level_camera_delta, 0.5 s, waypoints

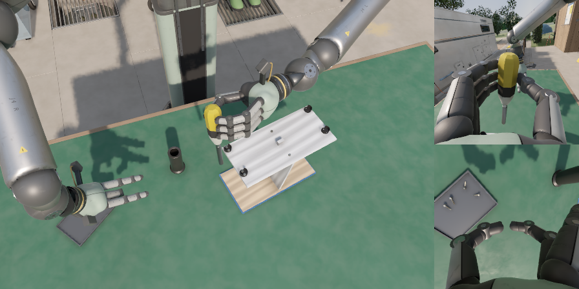R -268 788 263, 21 93 29, 89 -30 33, 9, tips 0 -14 129, 23 103 129, 0 13 130, -23 101 131. L 11 531 355, -83 -1 -56, -55 22 80, 27, tips 0 24 145, 23 -21 146, 0 -20 146, -23 -20 147. Base. Camera 1634, 2 87 49, 100 -2 0

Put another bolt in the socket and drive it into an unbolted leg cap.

R415535490475449503499t500500499i500499501m500500500r500502498 L400550520529496507485t500475490i500513496m500513496r500513496 B500500500
